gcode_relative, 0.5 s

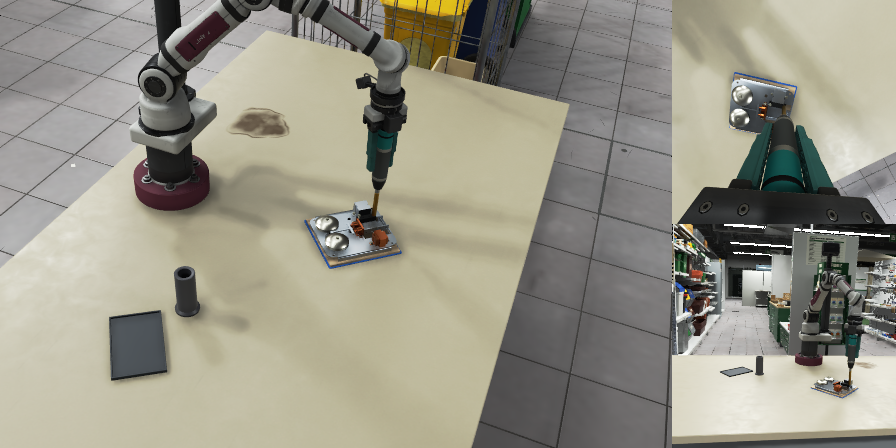R 465 82 930, 2 -1 -100, 65 76 0, 33. Camera 786 -1160 1820, -24 73 -64, 93 36 7

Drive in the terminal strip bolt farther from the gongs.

G91 G1 X0.0 Y0.0 Z0.0 A-0.7 B0.5 C36.1 S32.2
